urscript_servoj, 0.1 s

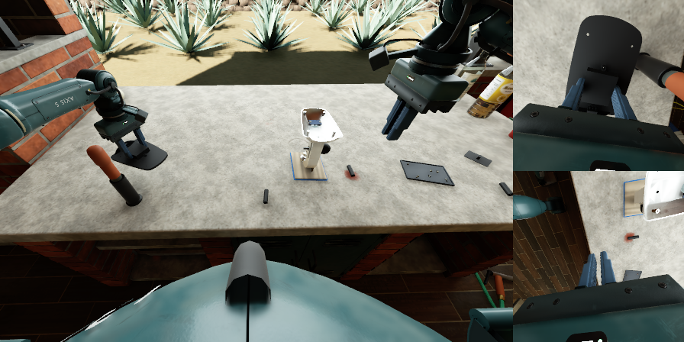R joints 98 59 -76 104 -81 108 -46, 432 -290 288, 0 0 -100, 100 5 0, 9. L joints 87 40 -95 52 -88 84 -105, 597 370 116, 0 1 -100, -89 46 0, 47. Torso joints 355. Base. Camera 109 -2 523, 68 -2 -73, -3 -100 0
servoj([1.7027, 1.0267, -1.3343, 1.8116, -1.4103, 1.8897, -0.7999]) # right
rq_move(234) # right
servoj([1.5244, 0.6908, -1.6571, 0.9031, -1.5390, 1.4606, -1.8363]) # left
rq_move(145) # left
set_torso([0.355])
set_base([0.000, 0.000, 0.0000])

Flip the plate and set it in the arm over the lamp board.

servoj([1.7005, 1.0275, -1.3317, 1.8115, -1.4053, 1.8843, -0.7990]) # right
rq_move(141) # right
servoj([1.5271, 0.6924, -1.6545, 0.9025, -1.5355, 1.4643, -1.8386]) # left
rq_move(167) # left
